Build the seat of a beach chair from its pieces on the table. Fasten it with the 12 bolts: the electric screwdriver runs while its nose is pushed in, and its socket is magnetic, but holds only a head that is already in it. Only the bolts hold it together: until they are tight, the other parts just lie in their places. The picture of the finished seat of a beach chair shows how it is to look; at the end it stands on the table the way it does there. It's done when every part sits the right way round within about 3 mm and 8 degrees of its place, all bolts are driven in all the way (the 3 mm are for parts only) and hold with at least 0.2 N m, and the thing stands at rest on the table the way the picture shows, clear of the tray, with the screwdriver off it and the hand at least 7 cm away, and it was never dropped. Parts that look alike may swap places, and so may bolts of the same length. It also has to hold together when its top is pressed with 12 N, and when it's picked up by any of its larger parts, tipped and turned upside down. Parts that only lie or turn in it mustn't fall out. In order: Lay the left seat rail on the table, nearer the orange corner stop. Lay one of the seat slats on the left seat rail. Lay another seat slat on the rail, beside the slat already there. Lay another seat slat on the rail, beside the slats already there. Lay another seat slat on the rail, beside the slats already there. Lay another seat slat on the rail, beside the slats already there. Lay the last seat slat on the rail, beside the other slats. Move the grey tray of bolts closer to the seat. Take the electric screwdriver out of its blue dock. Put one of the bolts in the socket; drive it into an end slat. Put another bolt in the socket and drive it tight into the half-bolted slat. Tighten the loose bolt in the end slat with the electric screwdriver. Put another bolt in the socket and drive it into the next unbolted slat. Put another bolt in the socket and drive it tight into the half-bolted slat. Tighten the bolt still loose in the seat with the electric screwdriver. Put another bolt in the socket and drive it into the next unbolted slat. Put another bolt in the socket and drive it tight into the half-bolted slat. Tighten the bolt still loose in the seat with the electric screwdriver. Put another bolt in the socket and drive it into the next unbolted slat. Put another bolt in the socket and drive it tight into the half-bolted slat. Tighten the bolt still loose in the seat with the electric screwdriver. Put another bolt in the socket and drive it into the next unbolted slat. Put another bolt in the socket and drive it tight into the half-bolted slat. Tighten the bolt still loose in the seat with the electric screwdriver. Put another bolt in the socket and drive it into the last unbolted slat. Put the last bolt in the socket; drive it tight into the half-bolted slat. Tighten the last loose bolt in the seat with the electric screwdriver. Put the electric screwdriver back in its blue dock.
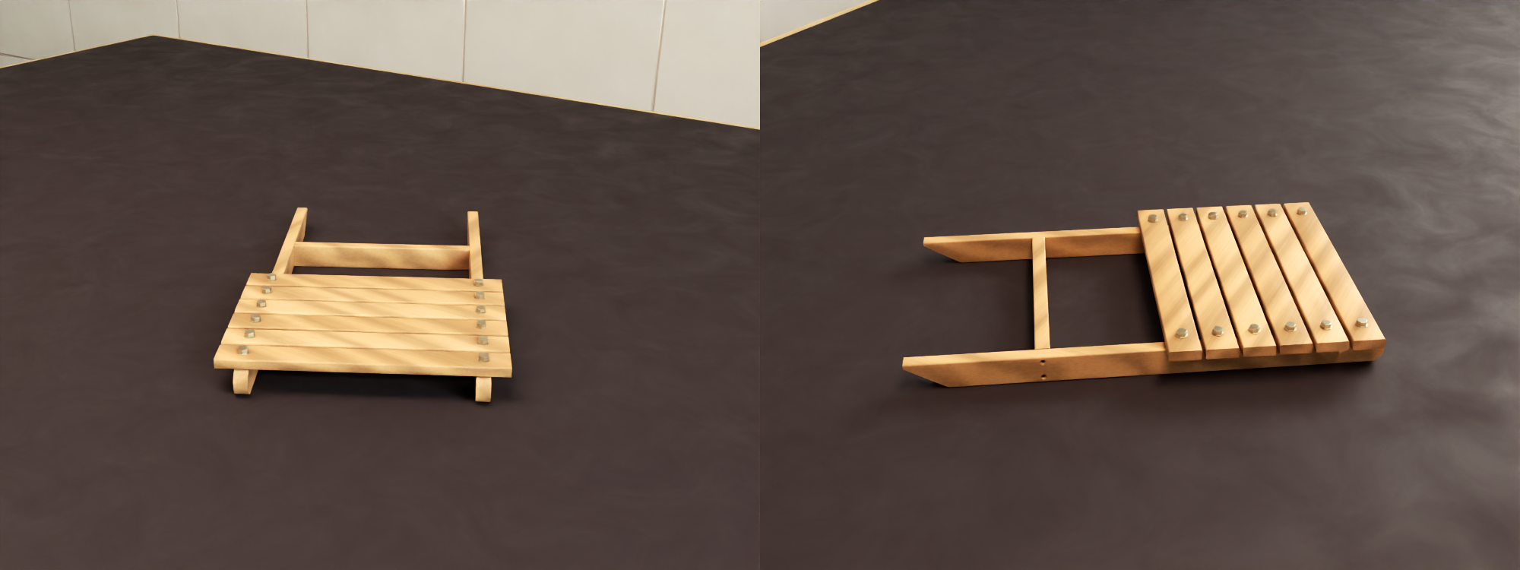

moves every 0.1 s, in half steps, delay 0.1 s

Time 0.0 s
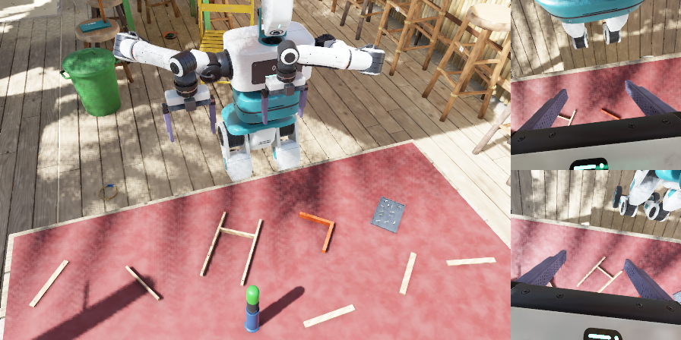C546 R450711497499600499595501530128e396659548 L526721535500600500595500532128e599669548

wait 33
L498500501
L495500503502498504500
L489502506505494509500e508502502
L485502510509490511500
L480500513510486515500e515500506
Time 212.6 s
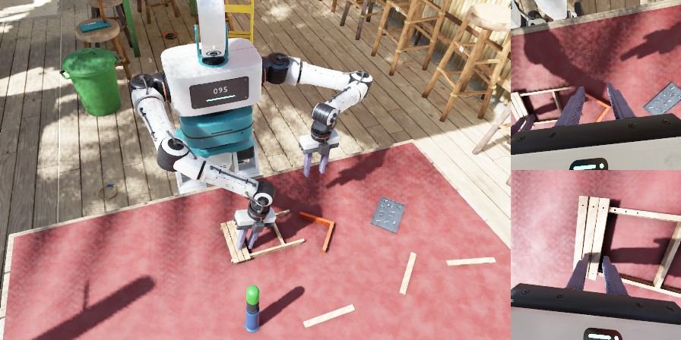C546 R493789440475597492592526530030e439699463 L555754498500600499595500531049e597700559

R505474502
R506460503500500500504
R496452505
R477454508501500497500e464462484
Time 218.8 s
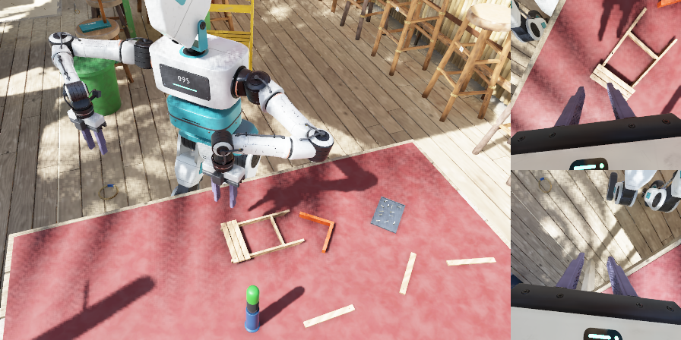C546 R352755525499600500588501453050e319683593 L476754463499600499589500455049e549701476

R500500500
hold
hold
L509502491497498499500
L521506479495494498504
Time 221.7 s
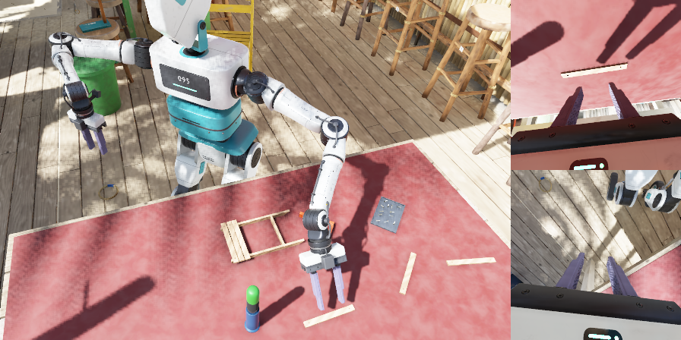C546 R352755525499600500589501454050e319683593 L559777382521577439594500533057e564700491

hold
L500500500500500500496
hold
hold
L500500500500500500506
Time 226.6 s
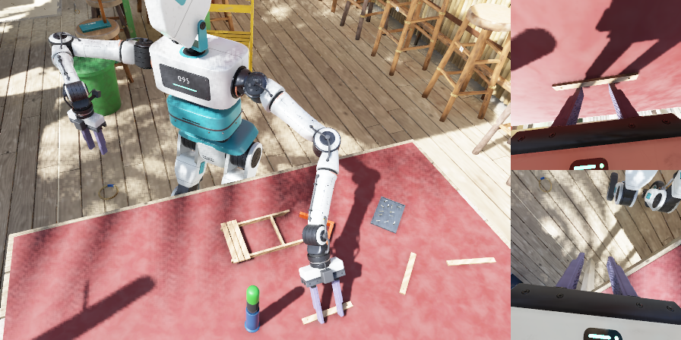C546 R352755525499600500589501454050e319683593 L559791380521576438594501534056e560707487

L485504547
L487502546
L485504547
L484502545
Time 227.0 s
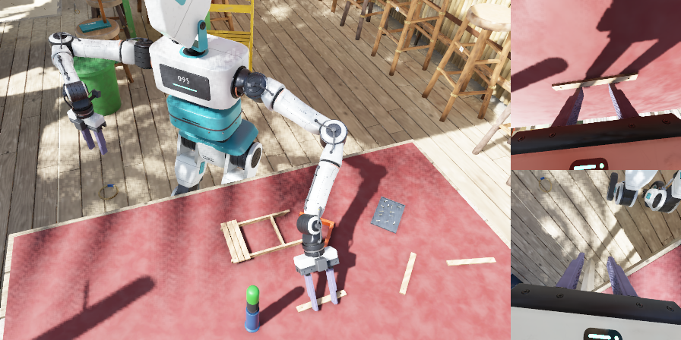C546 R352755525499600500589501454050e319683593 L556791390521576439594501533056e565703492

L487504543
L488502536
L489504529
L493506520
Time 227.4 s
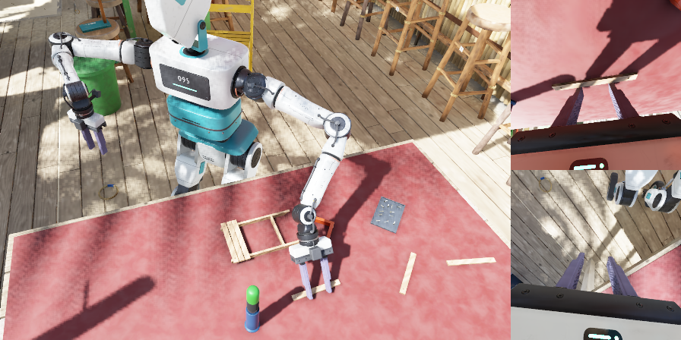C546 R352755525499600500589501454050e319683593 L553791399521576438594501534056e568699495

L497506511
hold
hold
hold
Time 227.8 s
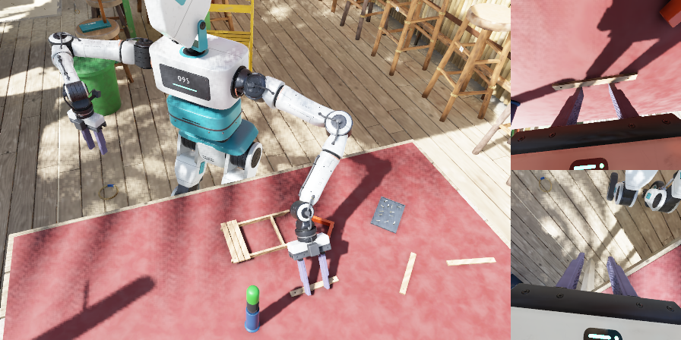C546 R352755525499600500589501454050e319683593 L552791401521576438594501534056e569698496

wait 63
L499506503
hold
hold
hold
hold
hold
hold
hold
L501502502
L500494500
L500478496504502498500
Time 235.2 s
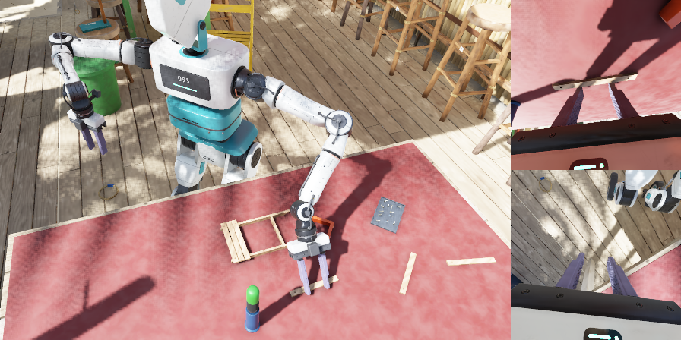C546 R352755525499600500589501454050e319683593 L552791401521576439594501533056e569698496

L501460490504506495500
L501456493511516491503
L494466497524530485500
L490478499531544478500
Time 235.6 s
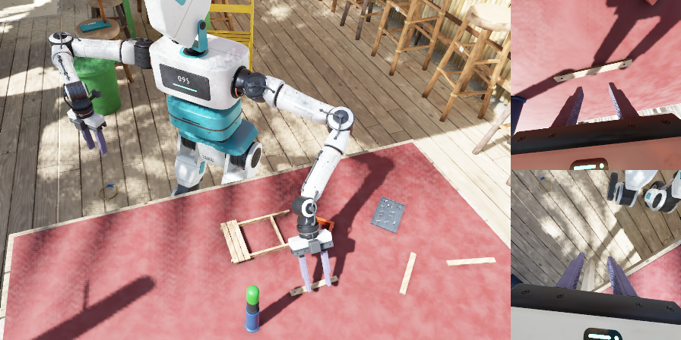C546 R352755525499600500589501454050e319683593 L552783400520579443597494525056e570695498

L487490501538556477495
L486494503542564477493
L482496505543570479500
L481496506542574481495
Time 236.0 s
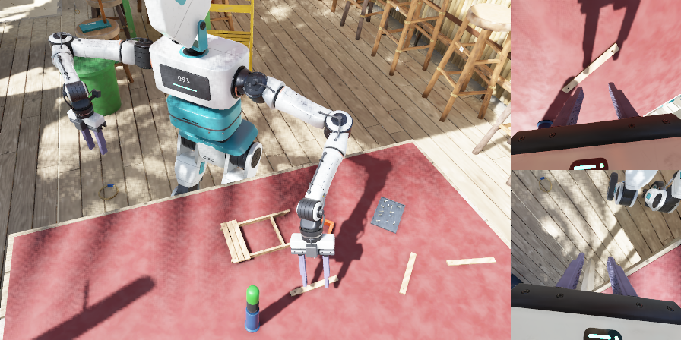C546 R352755525499600500589501454050e319683593 L549780401512591461595477477052e567697494

L482494508541578487500e461516458
L483494507539578492500
L485494506535576497500
L485496506530568500500
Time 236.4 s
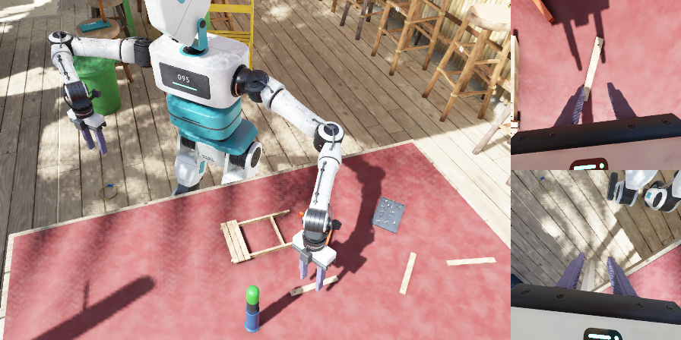C546 R352755525499600500589501454050e319682593 L545779402504599486563487424051e559701485

L489494506522550502500
L495496503513530502500
L500498500504514500500
hold
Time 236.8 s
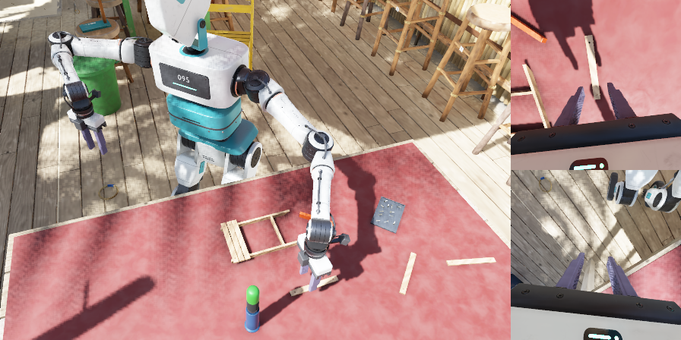C546 R352755525499600500589501454050e319682593 L543777403499600500535500406051e550703477

L500502500
hold
hold
hold
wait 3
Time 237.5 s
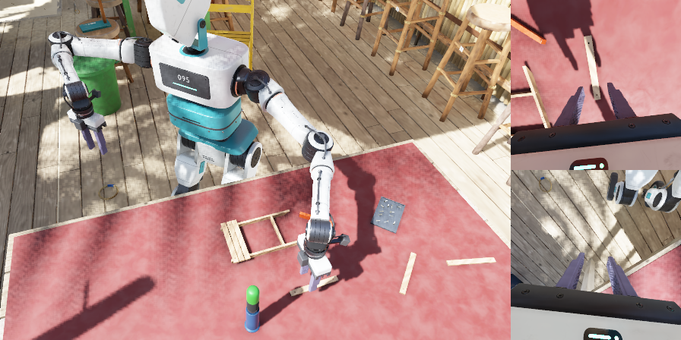C546 R352755525499600500589501454050e319682593 L543778403500600499534500406051e550704477

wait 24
L505504502500500500495
L512516505
L523530508500500500486
L533544514
L534548516500500500497
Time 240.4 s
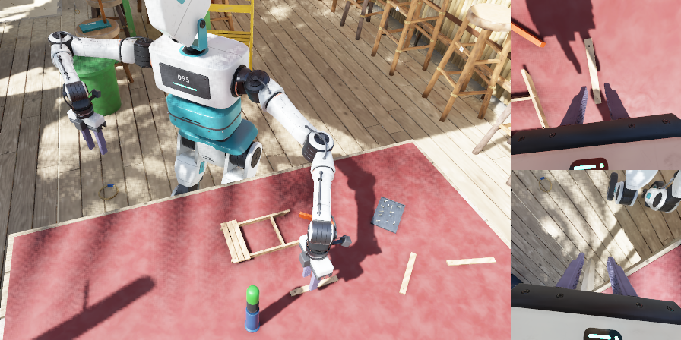C546 R352755525499600500589501454050e319682593 L546781404500600500534500406037e550705478

L526544511
L515536506
L504524503
L500512500
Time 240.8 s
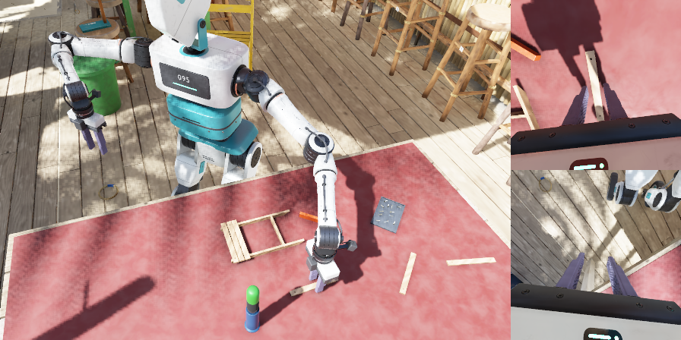C546 R352755525499600500589501454050e319682593 L552791406500600500534500406034e551708480

L502504499
hold
hold
hold
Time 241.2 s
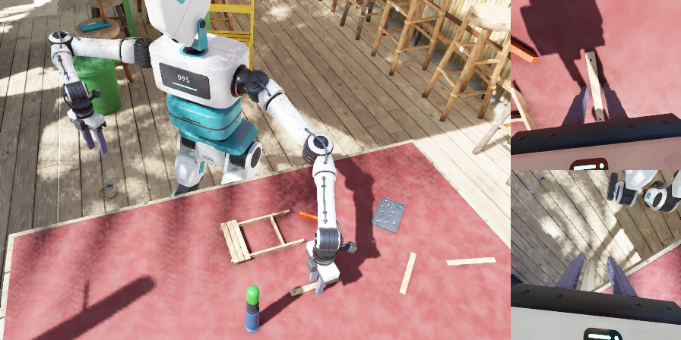C546 R352755525499600500589501454050e319682593 L552793406500600500534500406034e551708479

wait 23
L500500500500500500466
hold
hold
hold
hold
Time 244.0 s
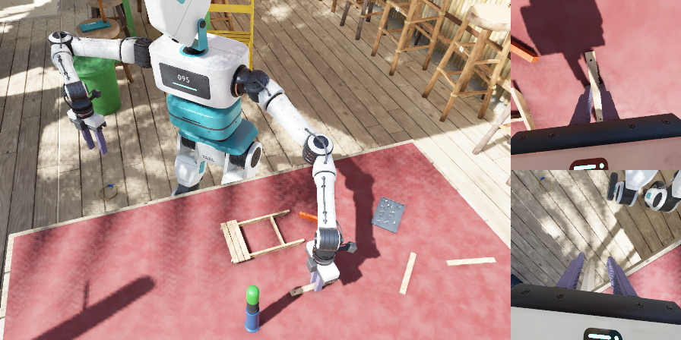C546 R352755525499600500589501454050e319682593 L552793406500600500534500406017e551708479

hold
L500496500
L500486500
L498472501
L495456503500498500500
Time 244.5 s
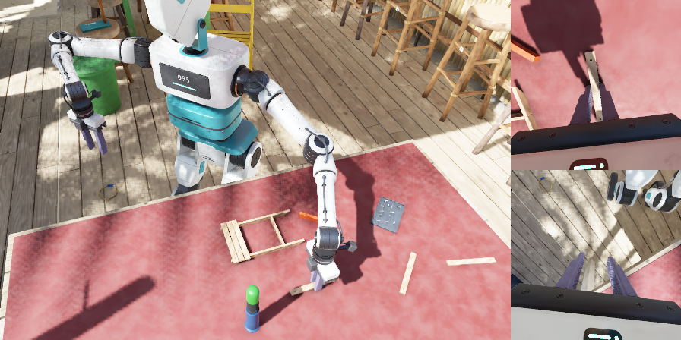C546 R352755525499600500589501454050e319682593 L552790407500600500534500406017e551708480

L483450511501496502500
L469454526501490502500
L451460540500486500500
L437466551500482500500
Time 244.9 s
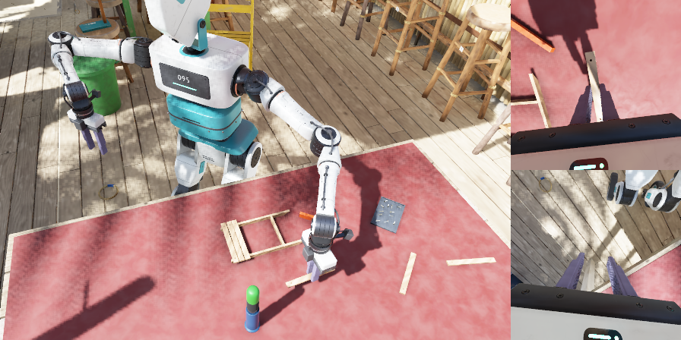C546 R352755525499600500589501454050e319682593 L547780410500600499539499408017e557703483

L426470557503480501500
L424474558504478503500
L424474558502478504500
L424474558501478502500
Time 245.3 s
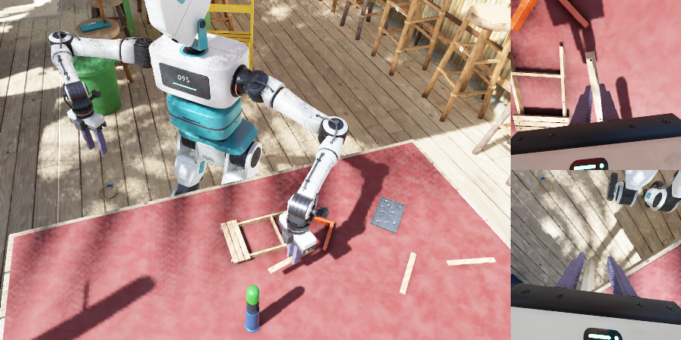C546 R352755525499600500589501454050e319682593 L531774422500600499553499415017e563699489

L424472558503478501500
L423472559503478501500
L422474557501478502500
L422474557501478502500e491498487
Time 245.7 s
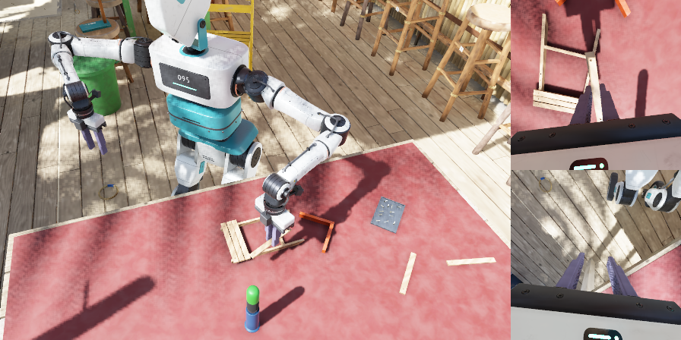C546 R352755525499600500589501454050e319682593 L513767435500600499567499425017e564697490

L424474558503478501500
L424472558503478501500
L424474558501478502500
L424474558501478502500
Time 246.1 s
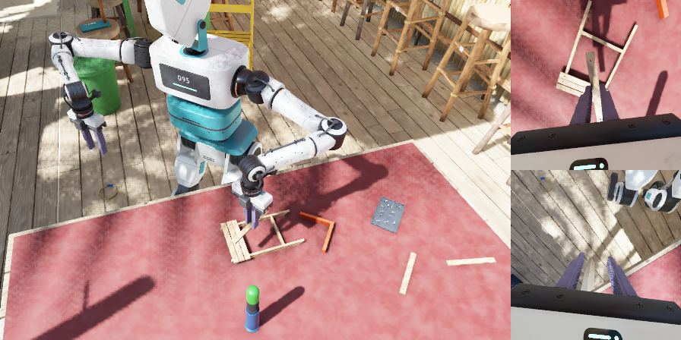C546 R352755525499600500589501454050e319683593 L496761447500600499578499438017e561698487

L426474557503478501500
L430474555503480501500
L441478546501484502500
L458484535501488502500
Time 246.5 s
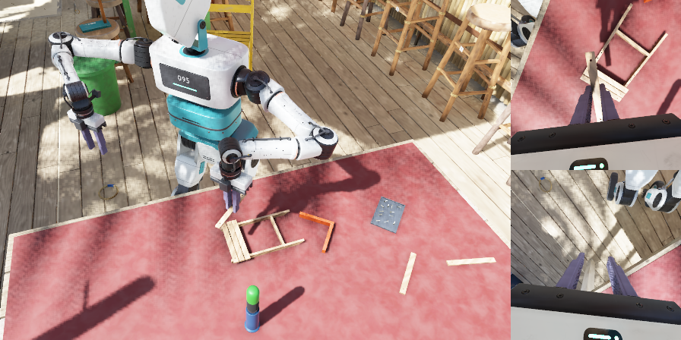C546 R352755525499600500589501454050e319683593 L481756459500600499587500451017e553701480

L475492521501492502500
L490496508500496500500
hold
L500500500
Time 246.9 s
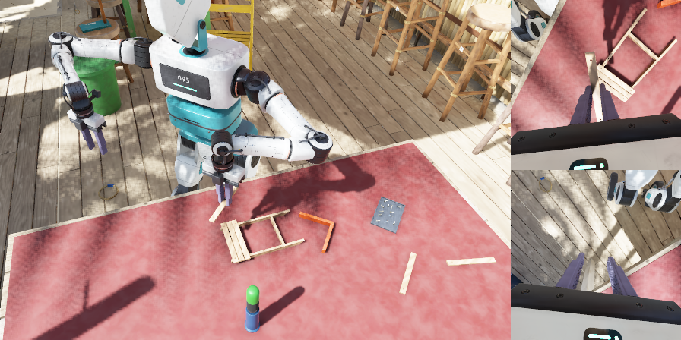C546 R352755525499600500589501454050e319683593 L476754463499600499589500455017e549703476

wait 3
R501500497 L503500501 B500500506
R505500488500498500500 L512500500500498500500 B500500516
R513500477500494500500 L524500503500494500500 B500500528
R518500470500492500500 L533502507500492500500 B500500538
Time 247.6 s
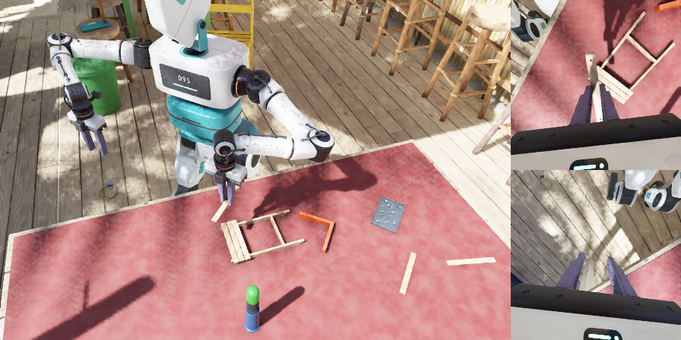C546 R353755522499600500590501457050e319683589 L479754463500600499591500458017e552702479

R519500469500490500500 L537502509501490502500 B500500548
R519500472500490500500 L535500510501490502500 B500500556
R520500473500492500500 L532498512502492499500 B500500563
R519500476500494500500 L526500513502494499500 B500500569
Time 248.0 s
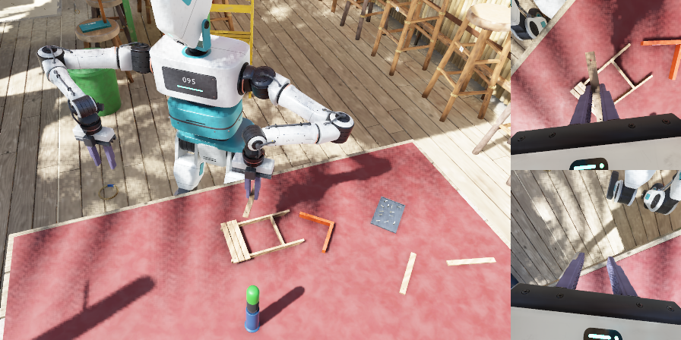C546 R367755502499600500597501477050e320682561 L502754471499600499597501478017e571700501

R517500481498494501500 L520500512500494500500 B500500574
R514498488498494501500 L517500511500494500500 B500500576
R510498492 L512500509 B500500577
R505500497 L505500504 B500500576
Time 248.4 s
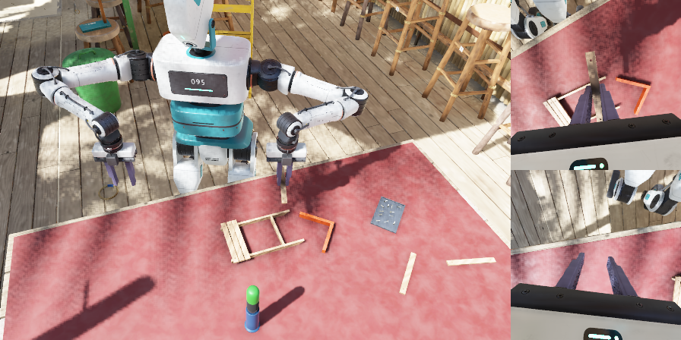C546 R390755481499600500600501503050e330681526 L529754487499600499600501505017e588697534

B500500573
R496500502 L498500496 B500500569
R489500504500502500500 L493500492499502498500 B500500563
R483500507500504500500 L488500486499504498500 B500500556
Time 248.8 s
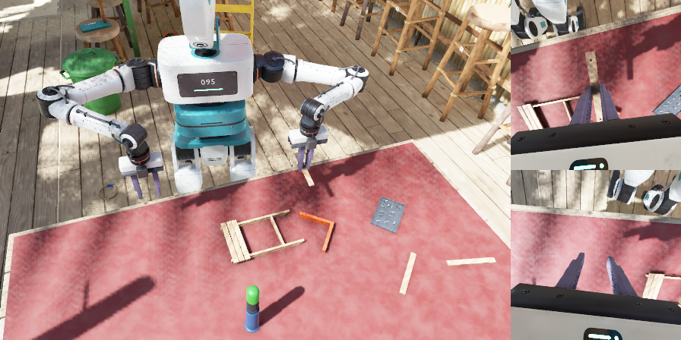C546 R414755468499600499596501526050e345681499 L548754507499600499596501527017e594697566

R477500508500506500500e482496517 L485500481502506499500 B500500547
R473500508500508500500 L485500476502508499500 B500500537
R471500509499508498500 L483500473500508500500 B500500527
R467502511500508500500 L479500470500508500500 B500500516
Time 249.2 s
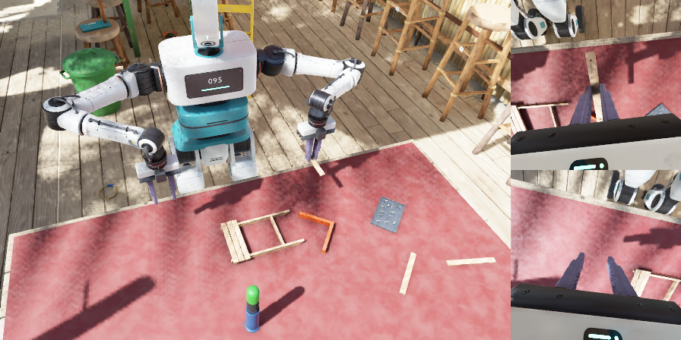C546 R426755464499600499593501536050e354681486 L555754517500600500593500537017e594699580

R465500510500510500500 L478500469500508500500 B502500506
R465500510500510500500 L479500470500508500500 B512500500
R473500508500506500500 L485500476500508500500 B526500499
R487502501 L493502483 B534500500
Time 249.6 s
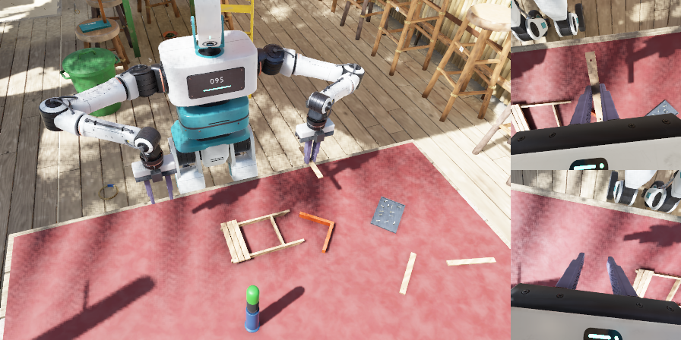C546 R422755464499600499595501532050e350682487 L553754512500600499594500534017e593702573

R496502497503502501500 B531500500
L500500500 B517500500
R498498505
L498496505497500499500
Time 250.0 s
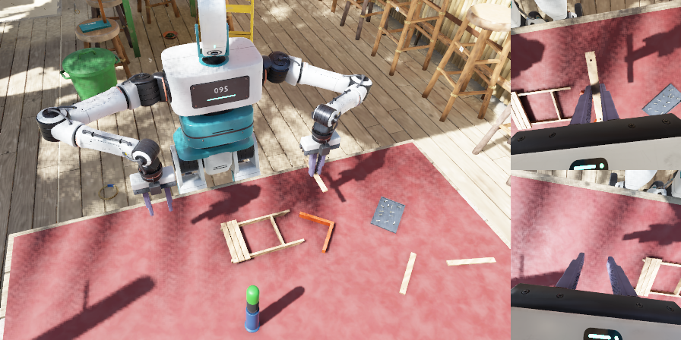C546 R424755452499600500595501531050e353683477 L556754497500600500595500532017e597703559

hold
hold
hold
hold
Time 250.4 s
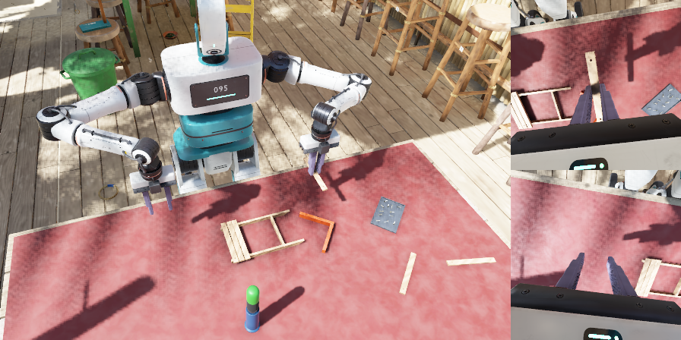C546 R424755453499600500595501531050e352683478 L556754498500600499595500532017e597703560

hold
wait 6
R507498501502500495500 L494498497498500505500
R522496499504500486500 L480496488496500514500
R542492497509500475503 L460492477491500525500
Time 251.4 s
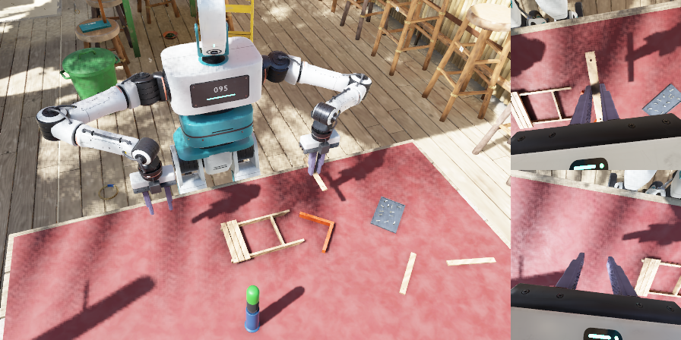C546 R425755453501600500595499531050e352683478 L555754498499600499595502532017e597703560

R565488498513500461500 L435486465488500541500
R584482499515500448500 L418482459483500553500
R597476497517500440500 L409478454480500559500
R601472497518500438494 L405474452479500562500
